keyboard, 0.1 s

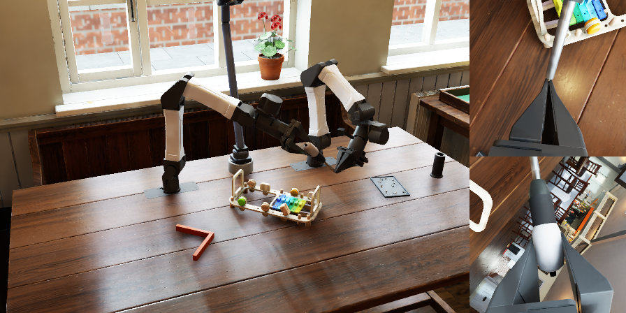R 248 731 1542, 84 30 -45, 51 -69 50, 34. L 354 839 1601, -44 76 -48, -61 15 78, 2. Camera 952, 0 44 90, 100 1 0

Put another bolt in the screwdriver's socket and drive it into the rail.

R> i2 e2 j1 x10 L> k2 q2 l1 x2
